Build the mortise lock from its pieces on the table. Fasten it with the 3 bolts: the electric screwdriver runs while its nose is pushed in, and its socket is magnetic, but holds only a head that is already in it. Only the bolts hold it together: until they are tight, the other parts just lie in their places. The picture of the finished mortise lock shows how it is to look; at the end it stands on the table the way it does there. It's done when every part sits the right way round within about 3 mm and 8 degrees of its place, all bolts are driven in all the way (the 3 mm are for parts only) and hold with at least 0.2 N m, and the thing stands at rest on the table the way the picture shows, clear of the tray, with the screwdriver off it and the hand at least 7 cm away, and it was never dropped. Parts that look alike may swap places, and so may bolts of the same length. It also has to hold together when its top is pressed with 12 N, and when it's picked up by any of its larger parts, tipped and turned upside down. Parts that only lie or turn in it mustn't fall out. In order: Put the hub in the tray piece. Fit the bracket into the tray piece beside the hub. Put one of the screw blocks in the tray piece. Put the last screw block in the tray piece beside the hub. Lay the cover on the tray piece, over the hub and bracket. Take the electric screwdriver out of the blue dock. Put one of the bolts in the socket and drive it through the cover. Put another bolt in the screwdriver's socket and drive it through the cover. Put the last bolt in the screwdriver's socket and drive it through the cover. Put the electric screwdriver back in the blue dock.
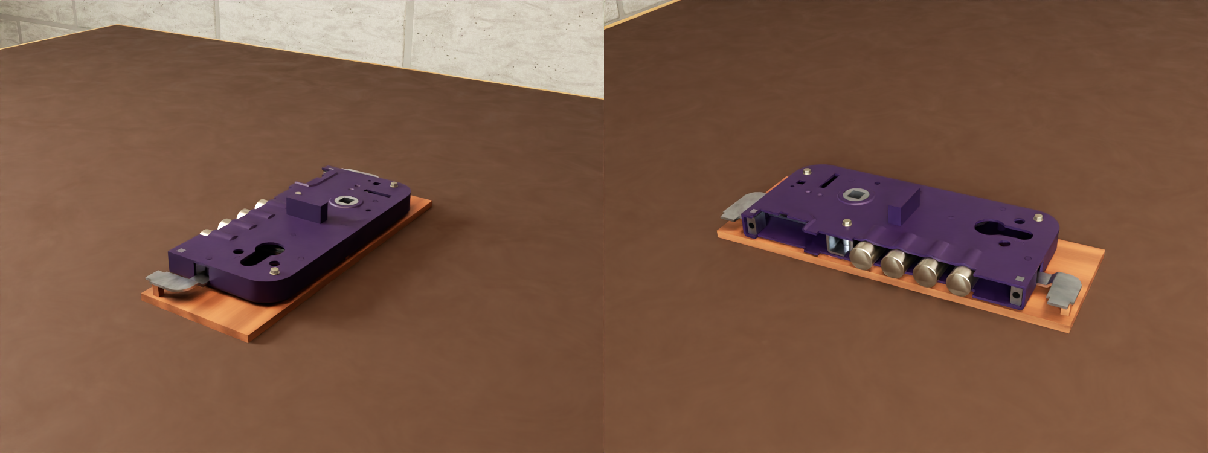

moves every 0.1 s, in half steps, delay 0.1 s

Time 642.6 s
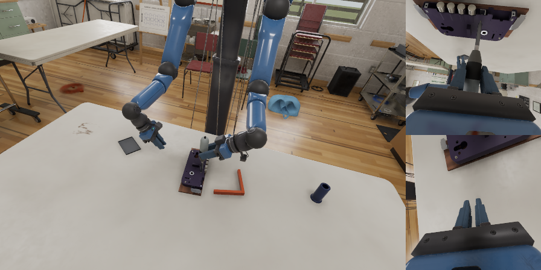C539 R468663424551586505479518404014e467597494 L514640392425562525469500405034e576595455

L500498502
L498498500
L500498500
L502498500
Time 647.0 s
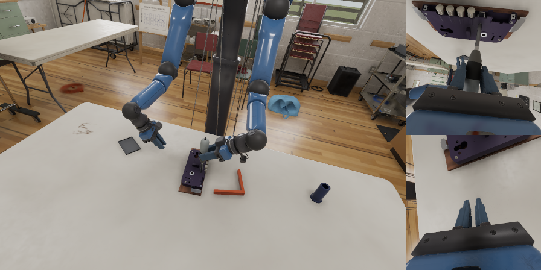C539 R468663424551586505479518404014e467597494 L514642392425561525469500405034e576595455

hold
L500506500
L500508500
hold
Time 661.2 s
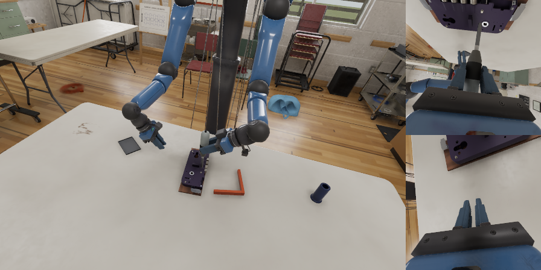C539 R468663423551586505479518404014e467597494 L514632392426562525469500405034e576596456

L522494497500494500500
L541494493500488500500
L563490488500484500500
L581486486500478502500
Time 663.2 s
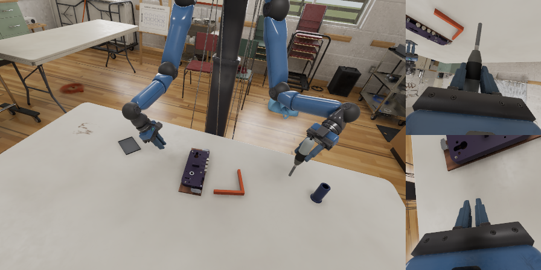C539 R468663423551586505479518404014e467597494 L607620374434562458554501416034e607601468

L598484481500474498500
L598484481500474498500
L599488483500472500500
L589494485500474500500
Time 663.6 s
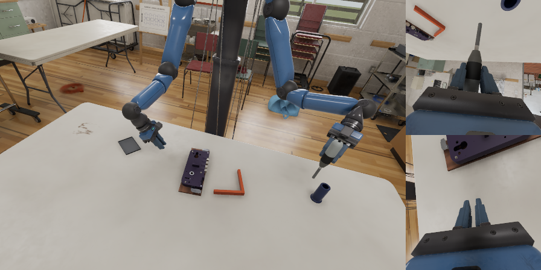C539 R468663423551586505479518404014e467597494 L629617370444563445570501429034e614597466

L571502489498482500500
L545512492498488500500
L520522497
L502522502
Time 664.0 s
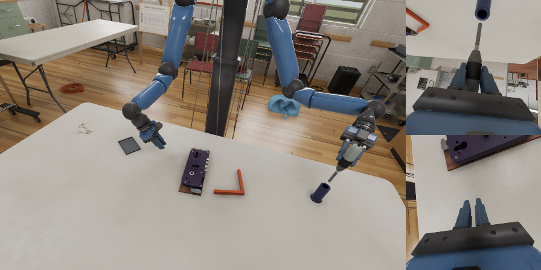C539 R468663423551586505479518404014e467597494 L643619367451562438579500438034e620595465

L498512502
hold
hold
L498496500
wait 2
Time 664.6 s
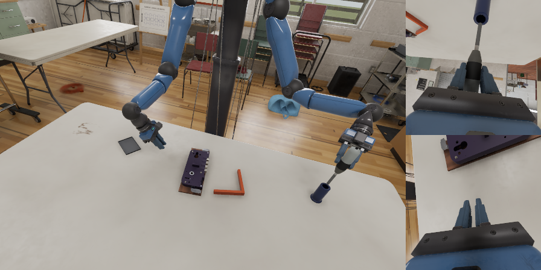C539 R468663423551586505479518404014e467597494 L643622368452562438579500438034e620595465

hold
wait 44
L500500502
L498512500502500498500
L498526500504500498500
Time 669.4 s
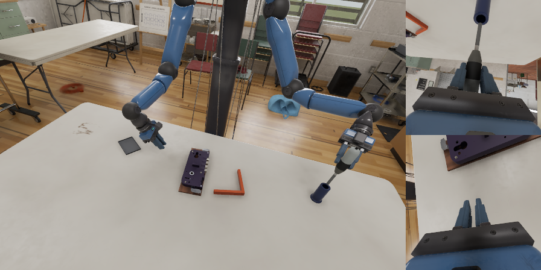C539 R468663423551586505479518404014e467597494 L642623367452562439579500438034e620595465

L498536498
L500542498
L500546500
L500548502
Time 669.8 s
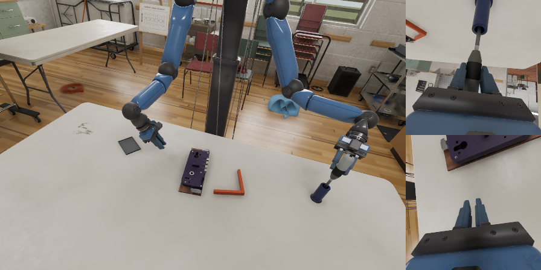C539 R468663423551586505479518404014e467597494 L642632367452564440579500438034e620595465

L501550504
L501548504502500498500
L499536504
L498520502
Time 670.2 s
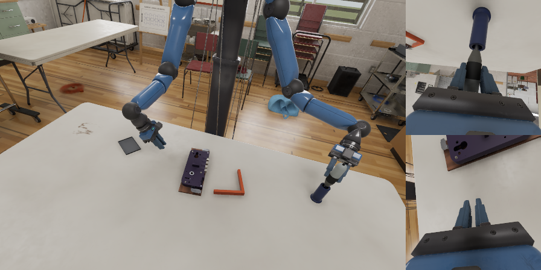C539 R468663423551586505479518404014e467597494 L642643367453565440579500438034e620595464

L500512502
L502508502
L502508502
L500508502
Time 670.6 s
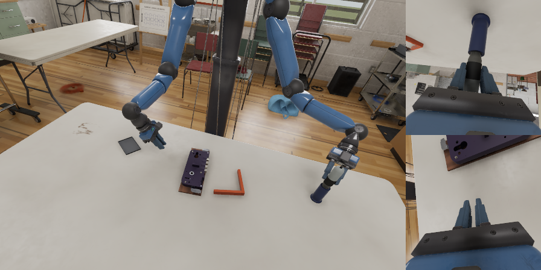C539 R468663423551586505479518404014e467597494 L642646367453565440579500438034e620594464

hold
hold
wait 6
L498502502500500500528
hold
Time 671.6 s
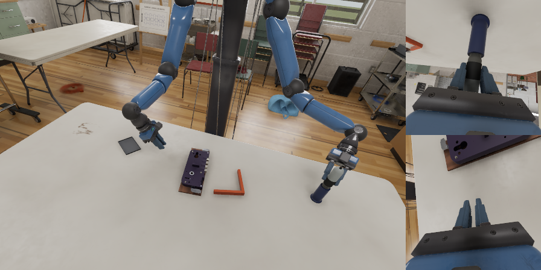C539 R468663423551586505479518404014e467597494 L642647367453564440579500438034e620594464

hold
L500502502502500502500
hold
hold
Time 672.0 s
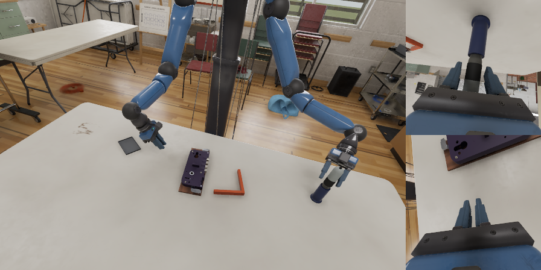C539 R468663424551586505479518404014e467597494 L642648367452564440579500438060e620594464

hold
hold
L503494506
L510484515
L517474524
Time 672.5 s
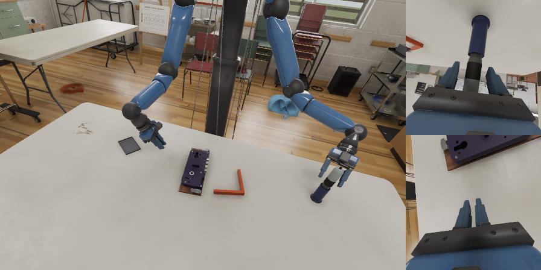C539 R468663424551586505479518404014e467597494 L643647368452564440579501438062e620594464

L522468529
L526466533
L526464533
L522466531
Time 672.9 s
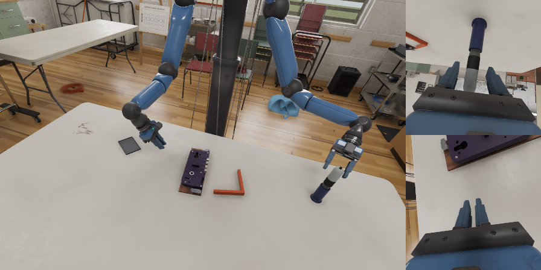C539 R468663424551586505479518404014e467597494 L648640375453564440579500438062e621596468

L517474524
L512484515
L505492505
hold
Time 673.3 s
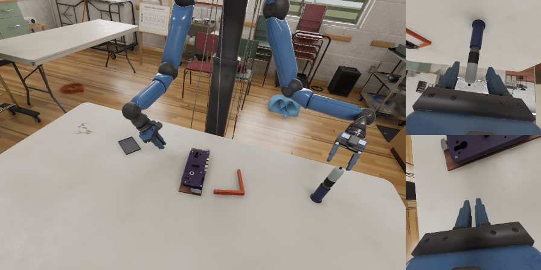C539 R468663424551586505479518404014e467597494 L651635379453564440579501438062e622597471

L500498500
hold
hold
hold
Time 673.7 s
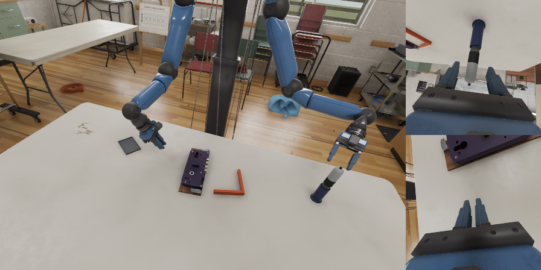C539 R468663424551586505479518404014e467597494 L651634379452564440579501438062e622597471

hold
hold
hold
hold
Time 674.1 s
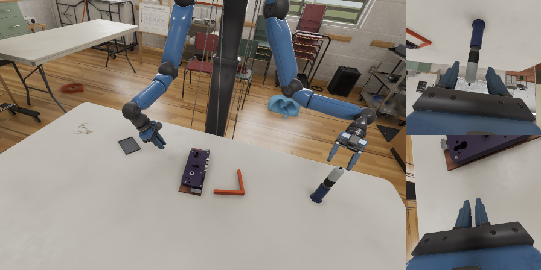C539 R468663424551586505479518404014e467597494 L651634379452564440579501438062e622597471

done
